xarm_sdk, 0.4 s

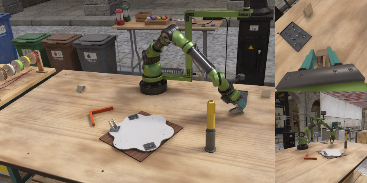R 166 509 54, -46 40 -79, 65 76 0, 43. Camera 1437 589 783, -80 -39 -45, -39 92 -10
arm.set_servo_cartesian([166.0, 509.0, 53.7, 179.9, -37.6, 139.2])
arm.set_gripper_position(390)

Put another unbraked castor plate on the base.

arm.set_servo_cartesian([147.8, 472.3, 63.1, 179.9, -13.0, 139.2])
arm.set_gripper_position(368)
